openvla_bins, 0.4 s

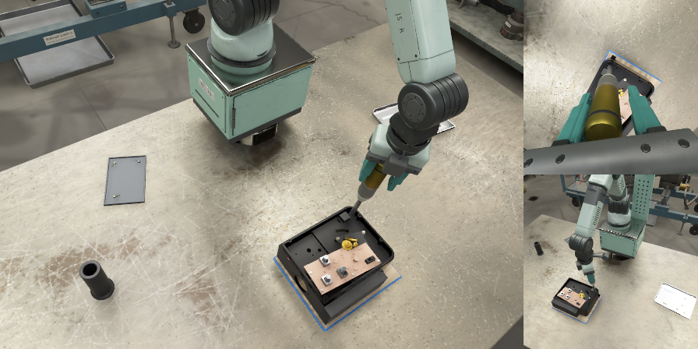R 228 6 765, -10 52 85, 95 31 -7, 47. Camera 829, 8 -60 -80

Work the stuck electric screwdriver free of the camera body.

131 126 130 131 97 90 125
